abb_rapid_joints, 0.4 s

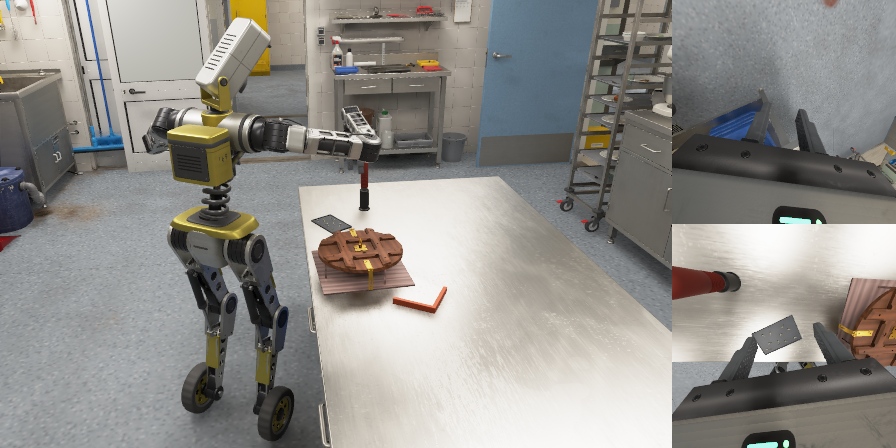R joints 69 54 -64 97 75 -107 77, 449 -318 224, -7 -12 -99, -63 -76 14, 79. L joints 45 50 -49 94 -128 79 124, 525 299 134, 34 1 -94, 94 1 34, 35. Torso joints 453. Base. Camera -1412 -1104 926, 82 39 -42, 42 -91 -1
T_ROB_R: MoveAbsJ [68.6,54.3,-64.0,96.5,75.2,-107.0,77.4], vmax, fine, tool0;
T_ROB_R: g_MoveTo 78.5;
T_ROB_L: MoveAbsJ [45.4,49.9,-49.5,94.5,-128.2,78.7,124.3], vmax, fine, tool0;
T_ROB_L: g_MoveTo 35.2;
Set_torso [453.3];
Set_base [0.0,0.0,0.0];

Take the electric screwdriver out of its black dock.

T_ROB_R: MoveAbsJ [74.1,52.3,-66.5,88.3,76.6,-105.7,44.6], vmax, fine, tool0;
T_ROB_R: g_MoveTo 71.0;
T_ROB_L: MoveAbsJ [45.6,50.0,-49.4,94.6,-128.0,79.0,124.3], vmax, fine, tool0;
Set_torso [451.1];
Set_base [0.0,0.1,0.0];
